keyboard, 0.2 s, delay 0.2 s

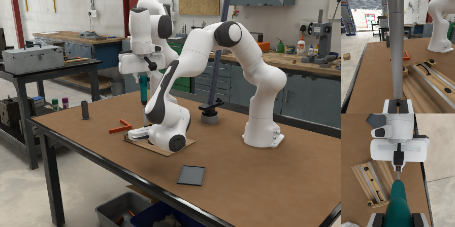R -119 322 1378, 2 100 -3, -86 0 -51, 34. L -114 543 1369, -47 14 87, 88 1 47, 3. Camera 686, 0 33 95, 100 1 0

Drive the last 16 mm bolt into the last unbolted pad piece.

R> x34 L> r2 z3
